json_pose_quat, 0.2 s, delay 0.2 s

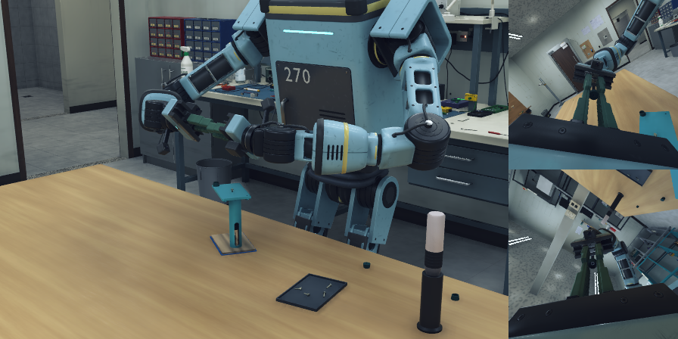R 441 -11 319, 0 100 -1, -71 0 -71, 14. L 447 13 313, 0 -100 1, -71 0 -70, 16. Base. Camera 1469 1200 650, -67 -69 -27, -72 70 -1
{"right": {"position": [0.441, -0.011, 0.319], "rotation": [0.652, -0.655, 0.271, 0.270], "gripper": 0.014}, "left": {"position": [0.447, 0.013, 0.313], "rotation": [0.274, 0.273, -0.650, 0.654], "gripper": 0.016}, "base": [0.000, 0.000, 0.000]}

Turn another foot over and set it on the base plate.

{"right": {"rotation": [0.652, -0.654, 0.271, 0.270], "gripper": 0.000}, "left": {"position": [0.446, 0.013, 0.313], "rotation": [0.271, 0.270, -0.651, 0.655], "gripper": 0.031}}
